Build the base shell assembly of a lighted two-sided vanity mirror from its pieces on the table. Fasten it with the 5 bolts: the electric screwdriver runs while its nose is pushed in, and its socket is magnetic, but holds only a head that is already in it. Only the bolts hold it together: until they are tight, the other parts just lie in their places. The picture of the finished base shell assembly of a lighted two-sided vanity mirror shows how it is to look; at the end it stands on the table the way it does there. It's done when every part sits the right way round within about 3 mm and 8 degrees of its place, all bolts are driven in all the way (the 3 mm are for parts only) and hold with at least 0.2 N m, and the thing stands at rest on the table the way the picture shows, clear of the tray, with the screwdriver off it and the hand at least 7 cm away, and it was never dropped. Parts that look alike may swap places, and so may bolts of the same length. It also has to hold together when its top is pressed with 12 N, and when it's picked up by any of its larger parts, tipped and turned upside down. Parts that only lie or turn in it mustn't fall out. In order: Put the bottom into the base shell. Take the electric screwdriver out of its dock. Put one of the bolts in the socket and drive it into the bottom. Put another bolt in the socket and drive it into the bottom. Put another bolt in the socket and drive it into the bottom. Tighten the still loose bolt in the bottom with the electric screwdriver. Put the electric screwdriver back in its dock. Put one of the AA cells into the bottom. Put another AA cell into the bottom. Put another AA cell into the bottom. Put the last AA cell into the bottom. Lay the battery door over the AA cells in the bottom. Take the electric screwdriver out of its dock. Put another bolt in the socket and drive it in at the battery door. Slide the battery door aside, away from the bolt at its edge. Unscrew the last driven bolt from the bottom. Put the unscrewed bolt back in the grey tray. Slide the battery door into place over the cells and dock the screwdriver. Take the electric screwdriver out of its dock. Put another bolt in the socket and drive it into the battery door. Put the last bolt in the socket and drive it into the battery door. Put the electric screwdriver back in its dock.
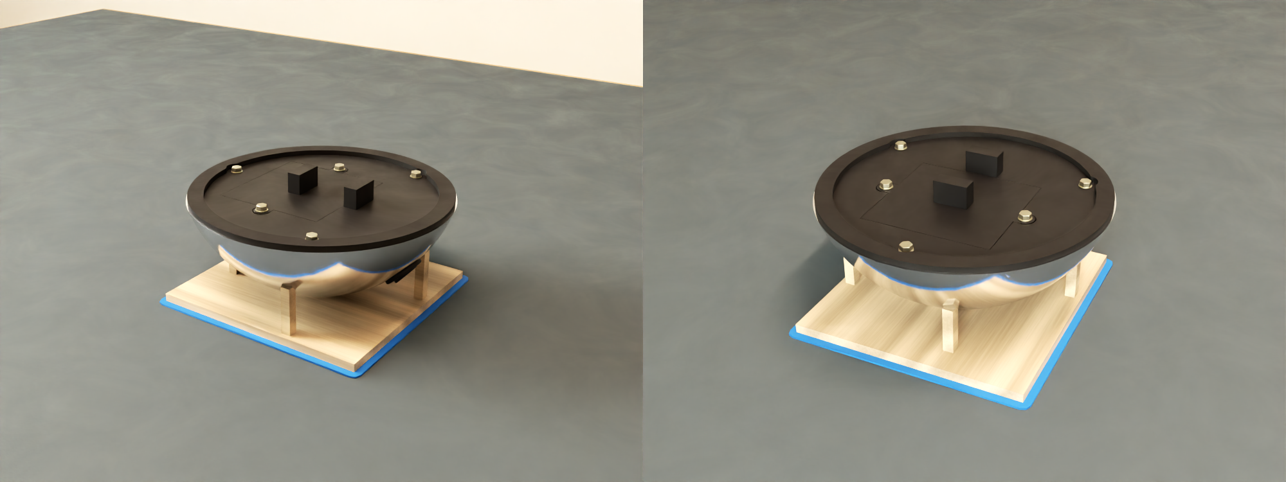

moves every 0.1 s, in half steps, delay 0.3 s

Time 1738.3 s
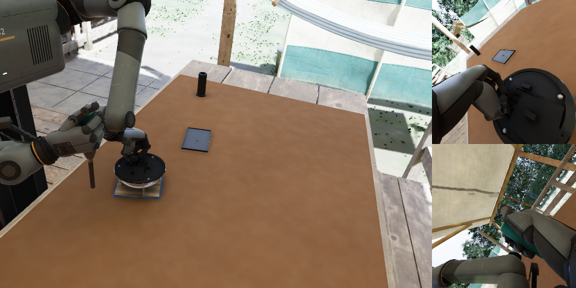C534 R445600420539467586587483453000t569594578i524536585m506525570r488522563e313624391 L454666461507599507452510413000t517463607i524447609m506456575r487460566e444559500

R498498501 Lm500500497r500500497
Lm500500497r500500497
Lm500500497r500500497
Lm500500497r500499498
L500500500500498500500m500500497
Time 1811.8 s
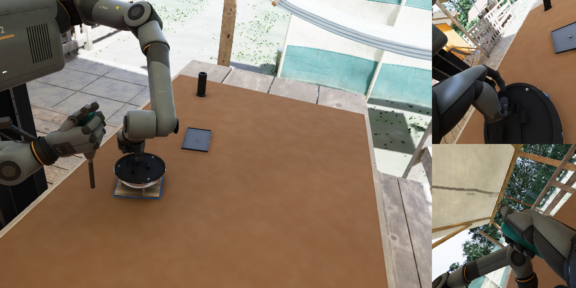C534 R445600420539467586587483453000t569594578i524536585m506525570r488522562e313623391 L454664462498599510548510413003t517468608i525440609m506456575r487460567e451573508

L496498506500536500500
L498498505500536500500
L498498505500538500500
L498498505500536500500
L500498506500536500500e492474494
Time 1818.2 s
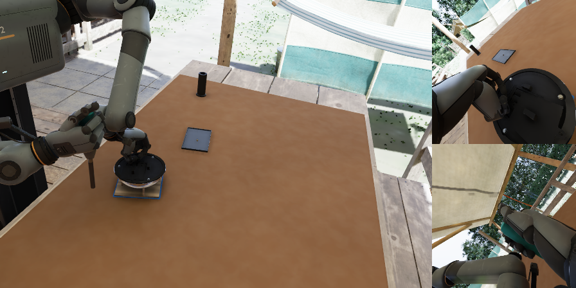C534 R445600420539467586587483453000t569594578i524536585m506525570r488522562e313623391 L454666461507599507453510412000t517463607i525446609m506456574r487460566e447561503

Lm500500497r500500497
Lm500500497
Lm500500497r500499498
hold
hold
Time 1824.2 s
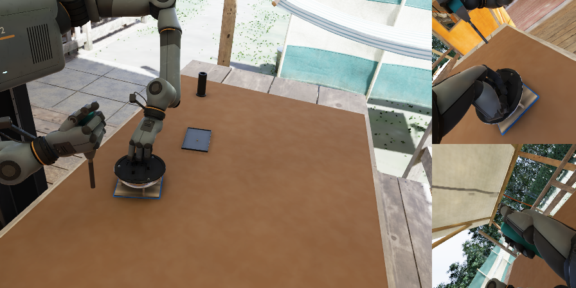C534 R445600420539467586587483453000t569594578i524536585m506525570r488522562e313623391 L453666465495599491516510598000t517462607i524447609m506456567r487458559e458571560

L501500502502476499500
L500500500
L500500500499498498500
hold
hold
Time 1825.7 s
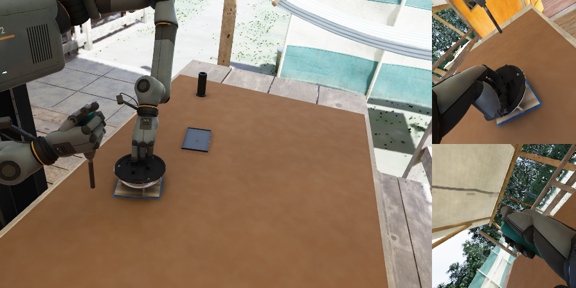C534 R445600420539467586587483453000t569594578i524536585m506525570r488522562e313623391 L453666464498599490488510599000t517462607i525447609m506456567r487458559e458563557

L498500501t500505500i500495500
Lt500503500i500495500m500500503r500501503
Lm500500506r500501505
Lm500500506r500501505
Lm500500505r500501504
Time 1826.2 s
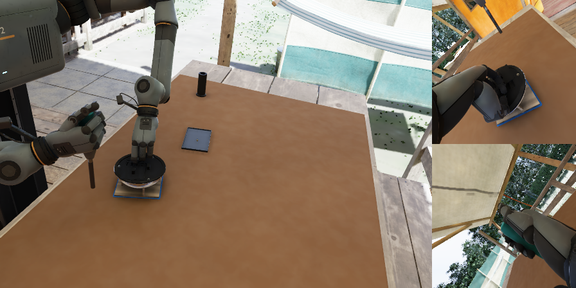C534 R445600420539467586587483453000t569594578i524536585m506525570r488522562e313623391 L453666464498599490488510599001t517467607i525441609m506456567r487458559e458563557

Lr500501503
hold
L500496500m500500501
L498492501
L498490501
L500488500500502500500
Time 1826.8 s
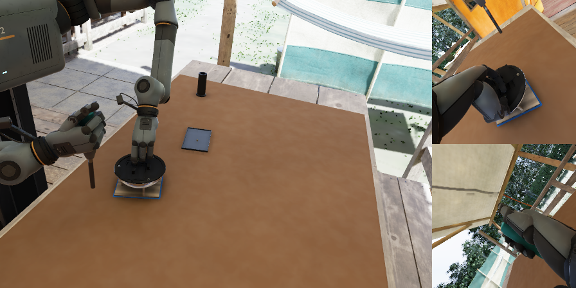C534 R445600420539467586587483453000t569594578i524536585m506525570r488522562e313623391 L453666464498599490488510599002t517467607i525440609m506456574r487460566e458563557

L500490500500512500500
L499494498500526500500
L500498500500534500500
L500500500500538500500
L500500500500538500500
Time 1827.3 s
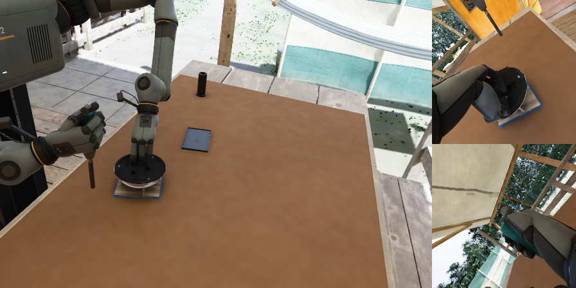C534 R445600420539467586587483453000t569594578i524536585m506525570r488522562e313623391 L452664464498599490492510599002t517467607i525440609m506456575r487460566e457562558

L497500499501536502500
L497500499501536502500
L497500499500536500500
L497498499500536500500
L497498499500536500500
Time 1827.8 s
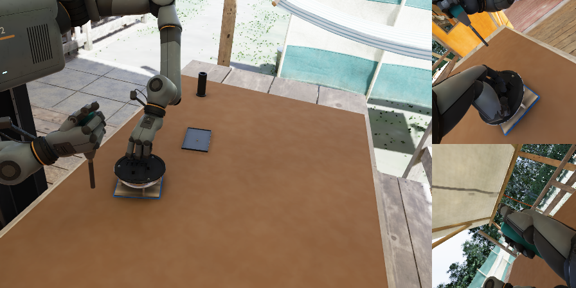C534 R445600420540467586587483453000t569594578i524536585m506525570r488522562e313623391 L453664465495600492525509596002t517467607i525440609m506456575r487460566e458569560

L499500498500536500500
L497500499500538500500
L499498498500536500500
L500500500500536500500
L498500501500536500500
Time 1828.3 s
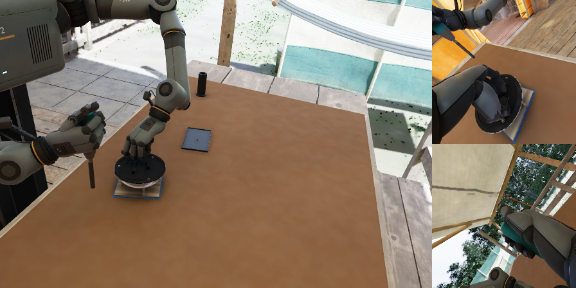C534 R445600420540467586587483453000t569594578i524536585m506525570r488522562e313623391 L454664465492600494560509580002t517467607i525440609m506456575r487460566e460574553

L498500501500536500500
L497498499500536500500
L497500499502536499500
L498500501502536499500
L498500501500536500500
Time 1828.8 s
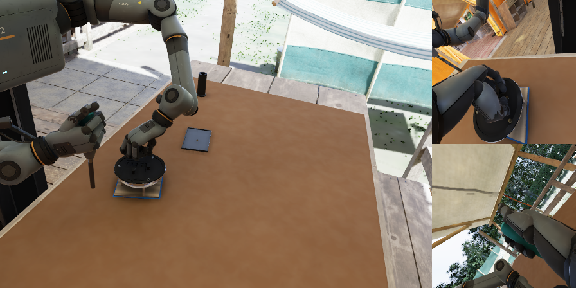C534 R445600420540467586587483453000t569594578i524536585m506525570r488522562e313623391 L454664465490599497581510557002t517467607i525440609m506456575r487460566e461576547

L498498501500536500500
L498498501500536500500
L496500501502538499500
L496502501502538499500
L497500499500536500500
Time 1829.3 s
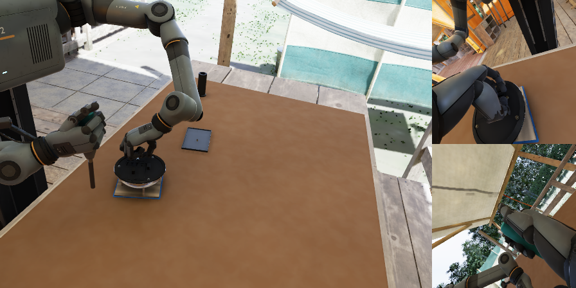C534 R445600420540467586587483453000t569594578i524536585m506525570r488522562e313623391 L455664464490599500596510527002t517467607i525440609m506456575r487460566e460578537

L498498501500536500500
L498498501500536500500
L498500501500536500500
L498500501502536499500e489492464
Re501496496 L498500501501536497500
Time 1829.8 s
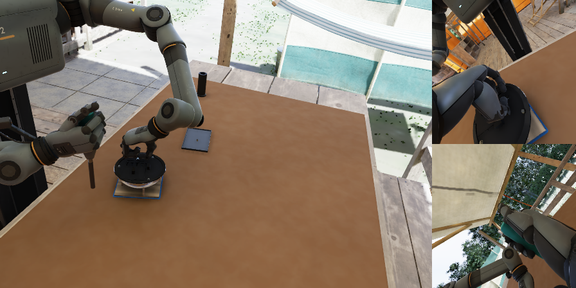C534 R445600420540467586587483453000t569594578i524536585m506525570r488522562e313623391 L455664464490599504599510488002t517467607i525440609m506456575r487460566e458579525

L498498501499536498500
L498498501500536500500
L495502504502536499500
L498498501500536500500
L496500501500538500500
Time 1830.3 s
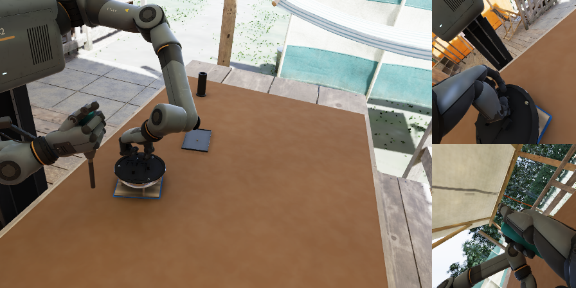C534 R445599419539467586587483453000t569594578i524536585m506525570r488522562e313623391 L456663463493600507591509459002t517467607i525440609m506456575r487460566e456577518

L496500501500538500500
L496498501500536500500
L497498503500536500500
L495498504502536499500
L495498504499536498500
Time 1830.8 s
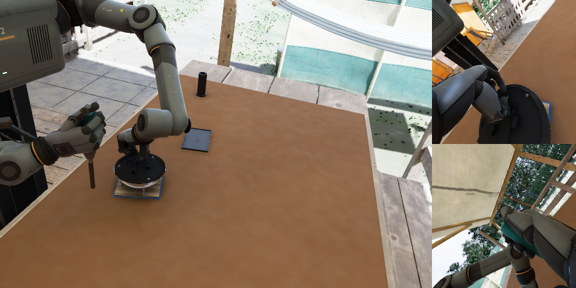C534 R445600420539467586587483453000t569594578i524536585m506525570r488522562e313623391 L455664463495599509571510430002t517467607i525440609m506456575r487460566e453576512

L494500502499536498500
L494498502500536500500
L495498504500536500500
L498498505500536500500
L498498505502538499500
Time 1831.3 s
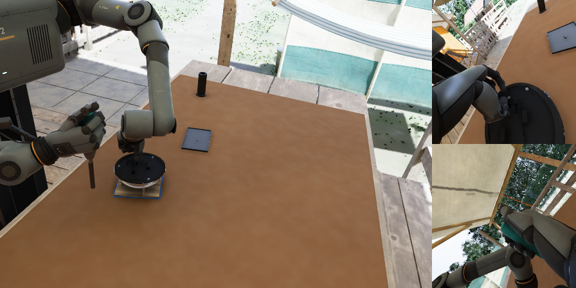C534 R445600420539467586587483453000t569594578i524536585m506525570r488522562e313623391 L454663462499600510544509410002t517467607i525440609m506456575r487460566e451573508

L498498505502536499500
L498498505500536500500
L496498508500536500500
L498498507500536500500
L500498506500536500500
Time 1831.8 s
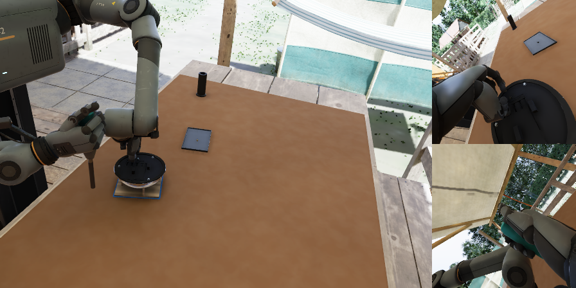C534 R445600420539467586587483453000t569594578i524536585m506525570r488522562e313623391 L453663463503599510507510401002t517467607i525440609m506456575r487460566e449567505

L500498506500536500500
L500500506500536500500
L502500506500536500500
L504498505500536500500
L501498504500524500500
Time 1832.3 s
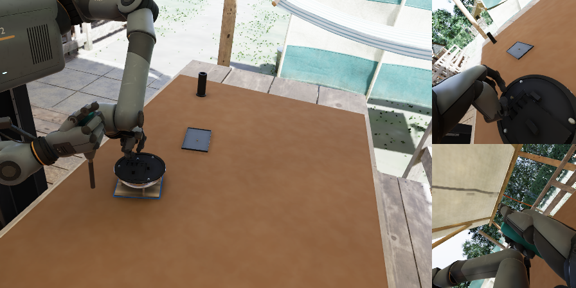C534 R445600420539467586587483453000t569594578i524536585m506525570r488522562e313623391 L452663463505599509476510403002t517467607i525440609m506456575r487460566e449563505

hold
L500500500
hold
hold
hold
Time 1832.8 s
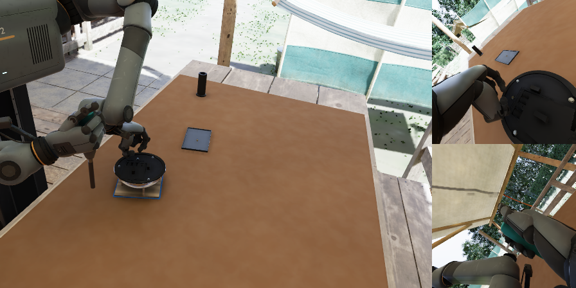C534 R445600420539467586587483453000t569594578i524536585m506525570r488522562e313623391 L452663464507599507453510412002t517467607i525440609m506456575r487460566e448559506

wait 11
L500500500
L504504494
L507508489
L507508489499502498500
L506506492
L502506495
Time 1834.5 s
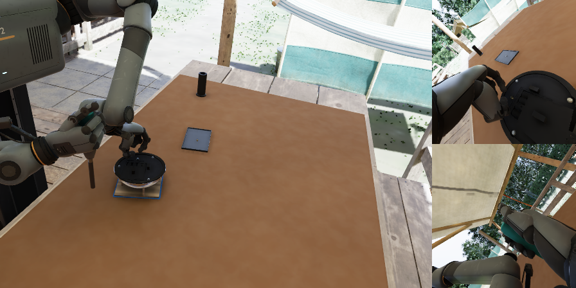C534 R445600420539467586587483453000t569594578i524536585m506525570r488522562e313623391 L453663463507599507453510412002t517467607i525440609m506456575r487460566e448560506

L499506498
L500504500
L500504500
hold
hold
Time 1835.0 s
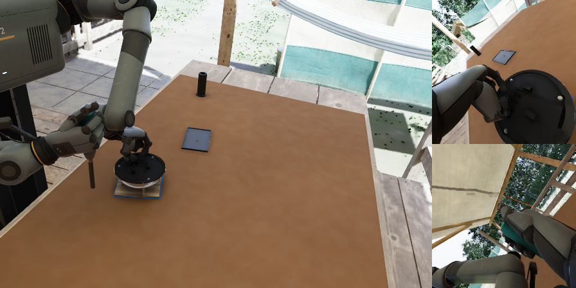C534 R445600420539467586587483453000t569594578i524536585m506525570r488522562e313623391 L454665461508599507453510413002t517467607i525440609m506456575r487460566e447562504

hold
hold
hold
hold
hold
L499500503
hold
L499500503
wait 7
Lt501496500i500505500
Lt501495500
Li499505500
Lt500497500i500505499
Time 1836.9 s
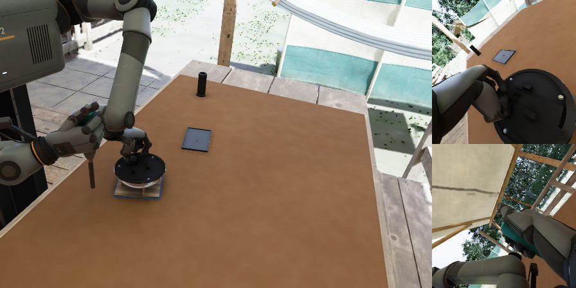C534 R445600420539467586587483453000t569594578i524536585m506525570r488522562e313623391 L454666461508599507453510413002t517467607i525440609m506456575r487460566e447562504

Lt500502500i500503500
Lt500500499i500501499m500500499
Lt501498498i500502498m500500497r500500498
Lr500500497
Lt501496499i500503499m500500497
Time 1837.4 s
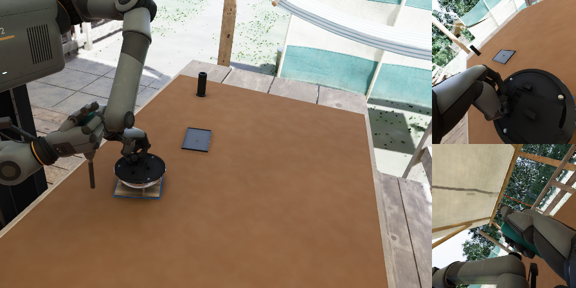C534 R445600420539467586587483453000t569594578i524536585m506525570r488522562e313623391 L454666461508599507453510413000t517463608i525446609m506456575r487460566e447562504

Lm500500497r500500497
Lm500500497r500500497
Lm500500497
Lm500500497r500499498
hold
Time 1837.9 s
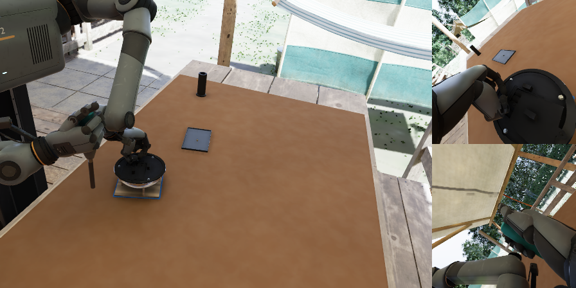C534 R445600420539467586587483453000t569594578i524536585m506525570r488522562e313623391 L454666461508599507453510413000t517463607i524447608m506456571r487460563e447562504

Lr500499499
Lt500497498r500499499
hold
L500500500500492500500
L498500501500476500500
L497500499500466500500
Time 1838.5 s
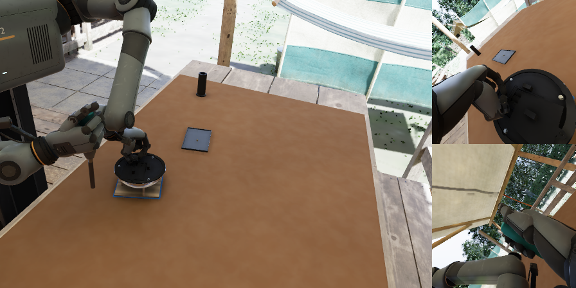C534 R445600420539467586587483453000t569594578i524536585m506525570r488522562e313623391 L454666461508599507453510413000t517463607i524447609m506456567r487458559e447562504

L499500498501462502500t501497499
L499500498499462503500i500503499
L499500498500464500500
L501500497500464500500
L501500497500464500500
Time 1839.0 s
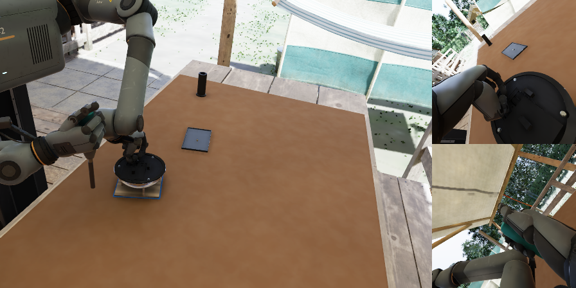C534 R445600420540467586587483453000t569594578i524536585m506525570r488522562e313623391 L454666462505599509480510402000t516462607i524447608m506456567r487458559e449567504

L501500497500464500500
L501500497500464500500t502497498i500503498
L501500497500464500500
L501500497499464498500
L501500497499462498500
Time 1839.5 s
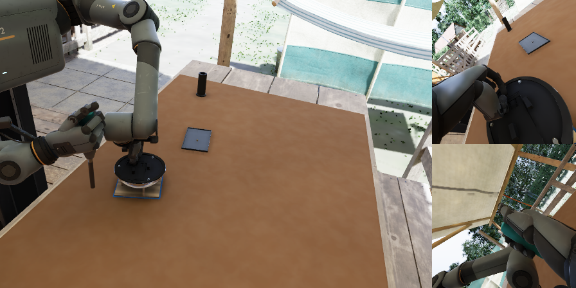C534 R445600420540467586587483453000t569594578i524536585m506525570r488522562e313623391 L455666462502599511514510402000t516462607i524447609m506456567r487458559e450572505

L501500497498464501500
L502500499498464501500
L504500499500464500500e506508511
L504500499500464500500
L504500499500464500500
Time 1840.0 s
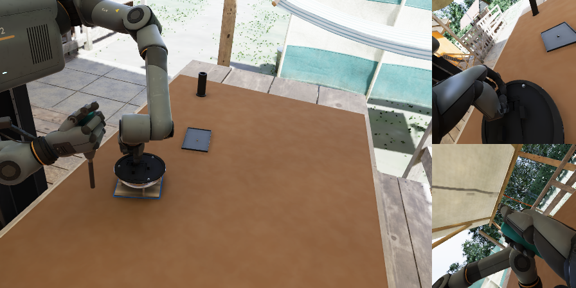C534 R444600420540467586587483453000t569594578i524536585m506525570r488522562e313623391 L455666462499599510544510411000t517462607i524447609m506456567r487458559e451576507

L504500499500464500500
L504500501500462500500
L504500501498462501500
L503500501498464501500
L503500501500464500500
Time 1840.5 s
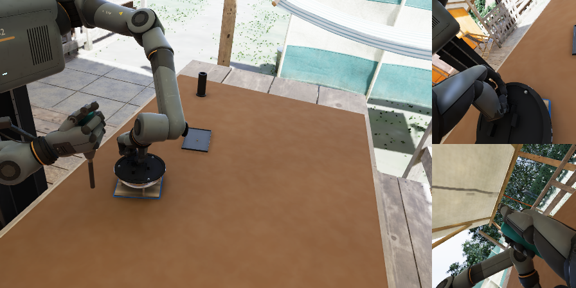C534 R444600420540467586587483453000t569594578i524536585m506525570r488522562e313624391 L455666463495599510574510433000t517462607i524447609m506456567r487458559e454579512

L503500501500464500500
L503500501499462498500
L503500501499462498500
L503500501500464500500
L503500501498464501500
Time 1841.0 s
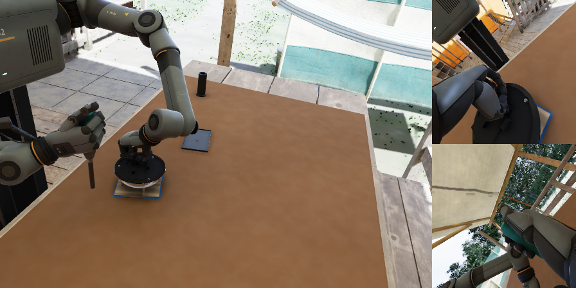C534 R444600419540467586587483453000t569594578i524536585m506525570r488522562e313624391 L455666463492599507592510463000t516462607i524447608m506456567r487458559e457581519

L503500501498464501500
L503500501500464500500
L503500503500464500500
L503500503500464500500e506490536
Re500494500 L503500503498462501500t502496498m500499499r500500499
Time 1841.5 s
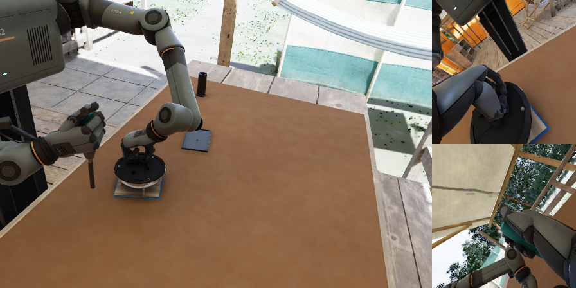C534 R445600420539467586587483453000t569594578i524536585m506525570r488522562e313624391 L455666464491599504599510493000t517462607i524447608m506456567r487458559e459581526

L501500504498462501500i500504498m500499498r500499498e506494540
Re501484502 L501500504500462500500
L502500506499464498500t501496498m500500498
L502500506499464498500r500500499
L501500504498464501500
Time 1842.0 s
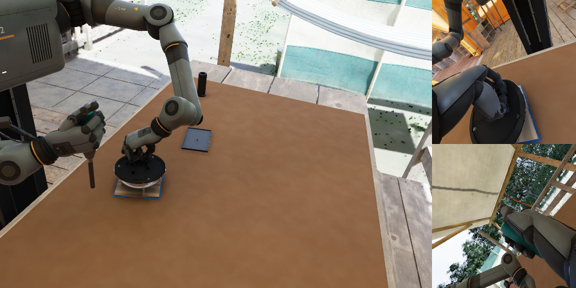C534 R445599419539467586587483453000t569594578i524536585m506525570r488522562e313622391 L455666464489599501596510527000t517462607i524448608m506455565r487458558e460579535

L501500504498464501500
L501500504500464500500
L499500504500464500500
L499500504500462500500
L499500504499464498500
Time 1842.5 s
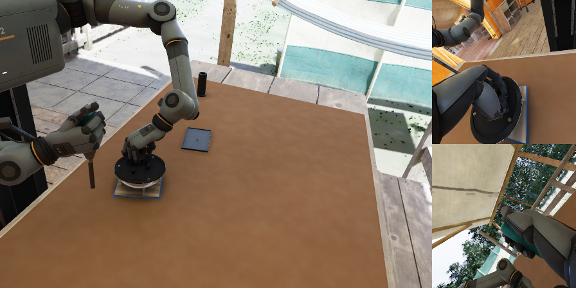C534 R445600420539467586587483453000t569594578i524536585m506525570r488522562e313623391 L454666464490599497581510558000t516461607i524448608m506455564r486457557e461579545

L500500506497464499500
L500500506498464501500
L499500504500464500500
L499500504500464500500
L498500505500464500500
